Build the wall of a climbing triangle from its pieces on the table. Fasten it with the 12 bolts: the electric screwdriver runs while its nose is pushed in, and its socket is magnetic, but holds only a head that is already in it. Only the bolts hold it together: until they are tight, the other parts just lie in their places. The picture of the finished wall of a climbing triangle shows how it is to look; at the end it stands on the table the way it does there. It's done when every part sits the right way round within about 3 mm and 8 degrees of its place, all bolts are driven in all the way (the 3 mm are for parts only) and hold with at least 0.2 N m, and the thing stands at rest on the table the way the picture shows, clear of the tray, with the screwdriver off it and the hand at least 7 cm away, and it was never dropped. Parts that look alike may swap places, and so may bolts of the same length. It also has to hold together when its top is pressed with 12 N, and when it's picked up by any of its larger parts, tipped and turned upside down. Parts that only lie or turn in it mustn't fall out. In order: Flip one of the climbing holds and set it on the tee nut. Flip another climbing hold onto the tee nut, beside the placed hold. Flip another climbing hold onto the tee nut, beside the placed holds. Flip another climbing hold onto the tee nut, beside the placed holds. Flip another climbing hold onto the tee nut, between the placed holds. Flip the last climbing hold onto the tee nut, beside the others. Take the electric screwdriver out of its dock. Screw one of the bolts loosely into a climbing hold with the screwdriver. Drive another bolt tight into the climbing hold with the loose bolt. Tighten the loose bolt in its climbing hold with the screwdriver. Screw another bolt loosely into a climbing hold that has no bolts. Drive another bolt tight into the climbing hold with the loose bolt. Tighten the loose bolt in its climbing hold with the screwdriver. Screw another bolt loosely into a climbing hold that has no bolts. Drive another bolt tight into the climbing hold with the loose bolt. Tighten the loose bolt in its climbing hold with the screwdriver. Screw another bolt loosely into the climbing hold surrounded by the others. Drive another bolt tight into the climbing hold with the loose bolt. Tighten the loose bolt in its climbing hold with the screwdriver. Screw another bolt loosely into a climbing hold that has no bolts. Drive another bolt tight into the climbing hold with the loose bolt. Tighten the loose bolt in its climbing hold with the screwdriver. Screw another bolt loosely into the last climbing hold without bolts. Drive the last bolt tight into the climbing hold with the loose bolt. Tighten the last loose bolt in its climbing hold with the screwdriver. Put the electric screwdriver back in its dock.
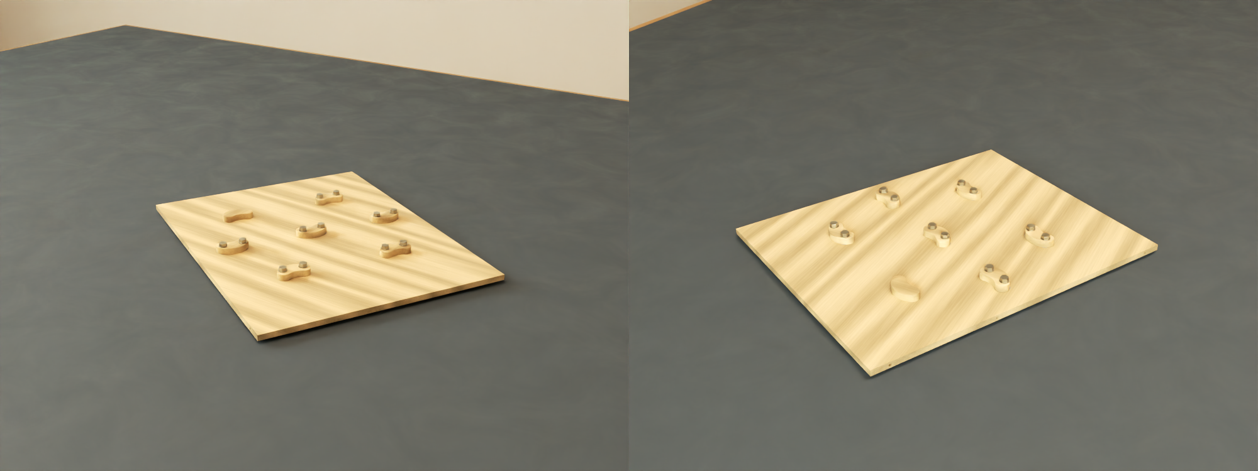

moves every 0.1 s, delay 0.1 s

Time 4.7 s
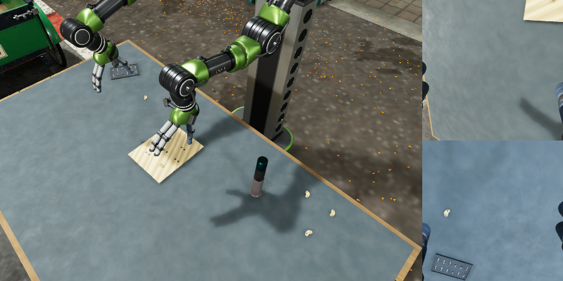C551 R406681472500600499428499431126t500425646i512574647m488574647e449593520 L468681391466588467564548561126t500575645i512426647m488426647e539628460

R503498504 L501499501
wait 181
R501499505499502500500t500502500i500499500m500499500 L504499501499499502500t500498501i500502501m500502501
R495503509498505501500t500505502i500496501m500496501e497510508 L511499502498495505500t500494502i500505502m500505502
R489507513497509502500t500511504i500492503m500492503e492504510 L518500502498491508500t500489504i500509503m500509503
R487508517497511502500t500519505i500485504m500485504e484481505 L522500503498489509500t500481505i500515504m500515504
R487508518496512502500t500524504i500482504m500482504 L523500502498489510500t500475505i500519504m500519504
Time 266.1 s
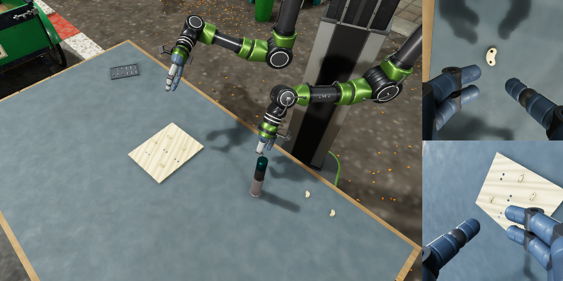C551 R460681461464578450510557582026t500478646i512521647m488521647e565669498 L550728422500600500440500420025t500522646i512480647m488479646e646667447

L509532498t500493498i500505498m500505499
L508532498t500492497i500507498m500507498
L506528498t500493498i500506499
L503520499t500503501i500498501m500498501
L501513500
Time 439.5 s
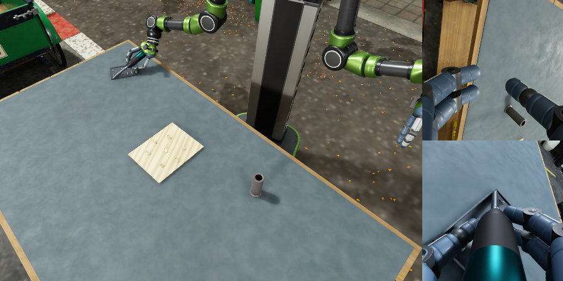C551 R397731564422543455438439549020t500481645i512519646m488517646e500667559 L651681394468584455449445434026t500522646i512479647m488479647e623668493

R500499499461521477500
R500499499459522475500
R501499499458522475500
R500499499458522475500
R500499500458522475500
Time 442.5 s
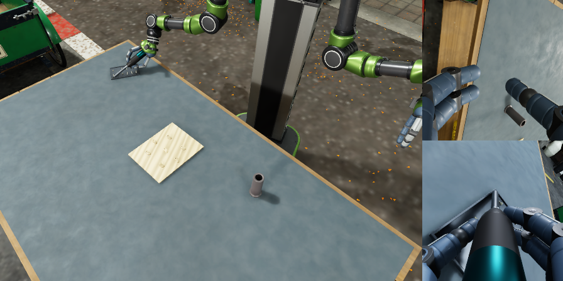C551 R397730565422544455439431538020t500481645i512519646m488517646e501668558 L651681394469584455449445434026t500522646i512479647m488479647e623668493

R503482493500507492500
R503476486500512486500t500521491
R503472478500517479500
R501469472500521474500
R499468469500524470500
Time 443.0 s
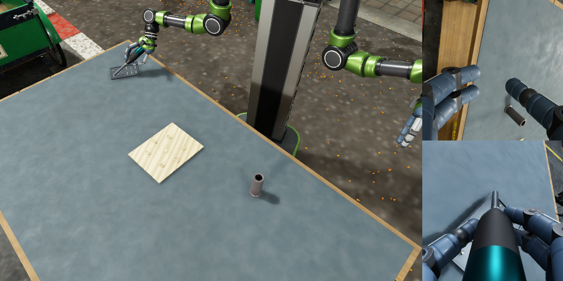C551 R398723560425556465434441547020t500481645i512519646m488517646e505668555 L651681394469584455449445434026t500522646i512479647m488479647e623668493

R495468468500526468500
R491469468500527467500
R486471468500528465500
R481472468500530463500
R477473469499531461500
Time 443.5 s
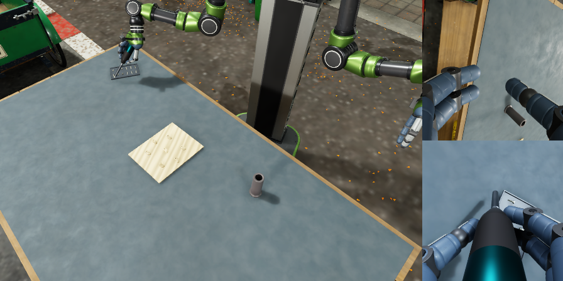C551 R395712548447584488436470570020t500481645i512519646m488517646e499667554 L651681394468584455449445434026t500522646i512479647m488479647e623668493

R474476471500532461500
R474480475500530462500
R477484481500526468500
R483487487500520476500
R491491493500513485500
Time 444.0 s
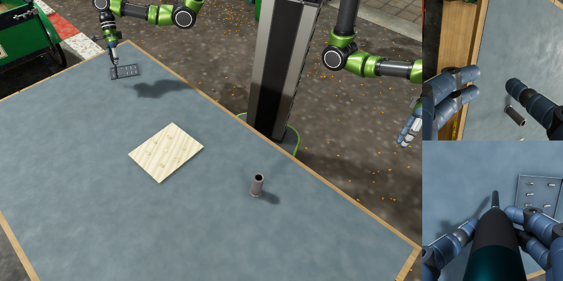C551 R385706538492600500460497592020t500481645i512519646m488517646e471658553 L651681394469584455449445434026t500522646i512479647m488479647e623668493

hold
hold
hold
hold
hold
hold
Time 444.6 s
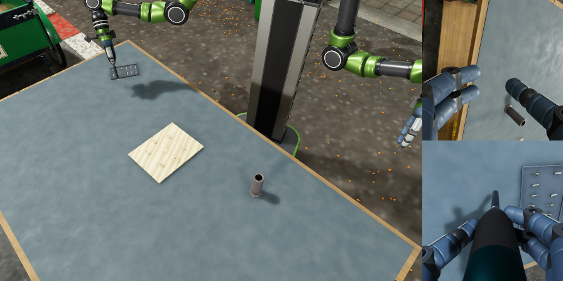C551 R384704537501600500468501595020t500481645i512519646m488517646e464653552 L651681394469584455449445434026t500522646i512479647m488479647e623668493

hold
hold
hold
hold
hold
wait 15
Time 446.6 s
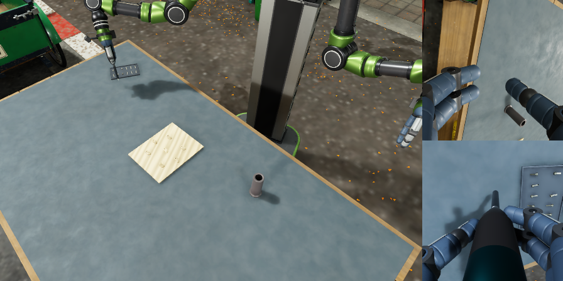C551 R384704537501600500468501595020t500481645i512519646m488517645e464653552 L651681394469584455449445434026t500522646i512479647m488479647e623668493

hold
hold
hold
hold
hold
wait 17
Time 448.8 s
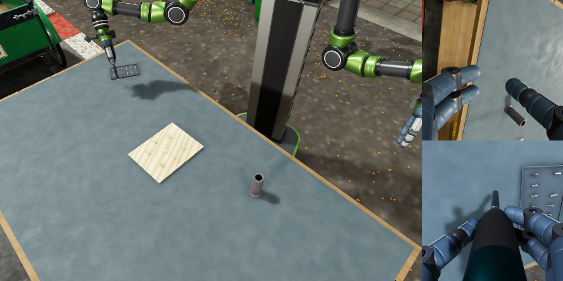C551 R384704537501600500468501595020t500481645i512519646m488517646e464653552 L651681394469584455449445434026t500522646i512479647m488479647e623668493

hold
hold
R501498499
R505497494
R511495485500501501500
R521493473500502501500
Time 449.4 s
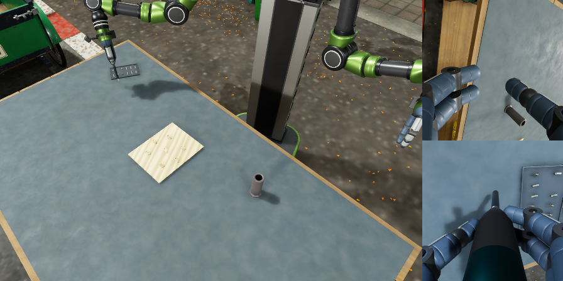C551 R384704537501600500468501595020t500481645i512519646m488517646e464653552 L651681394469584455449445434026t500522646i512479647m488479647e623668493

R529490461500503500500
R535488452499504500500
R538486446499504500500
R539486443499504500500
R540486442500504500500
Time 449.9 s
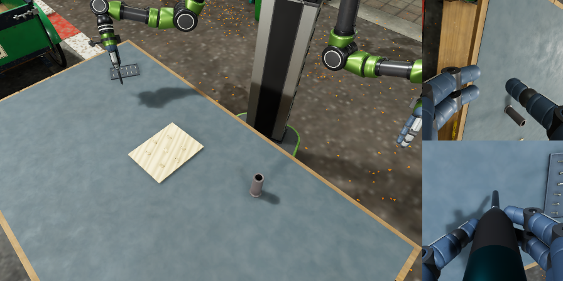C551 R394701522501600500472501596020t500481645i512519646m488517645e473659547 L651681394469584455449445434026t500522646i512479647m488479647e623668493

R540487441500505500500
R540487441499505500500
R540486441499505500500
R540485441499505499500
R540485441499504500500
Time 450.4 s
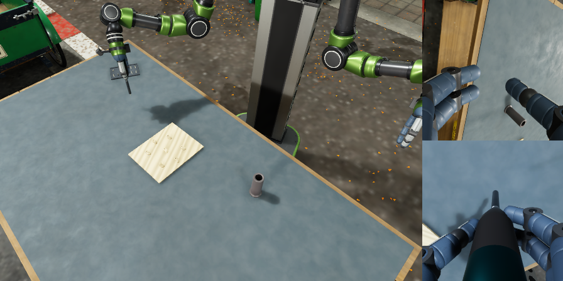C551 R408697499500600500478501598020t500481645i512519646m488517645e484663541 L651681394469584455449445434026t500522646i512479647m488479647e623668493

R541486441499504500500
R541487441499504500500
R541488441499505500500
R541488441499505500500
R540487441499505500500
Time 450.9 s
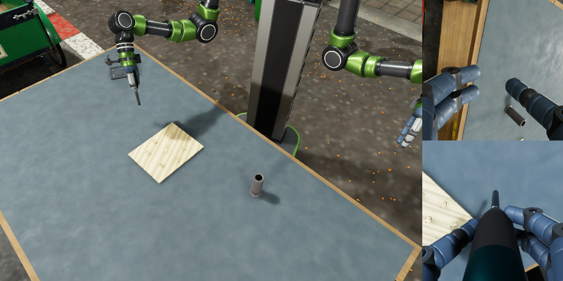C551 R423692475501600499483501599020t500481645i512519646m488517645e490664535 L651682394469584455449445434026t500522646i512479647m488479647e623668493

R539485441499505500500
R539484441499504500500
R538485443499504499500
R537487447499504500500
R531489456
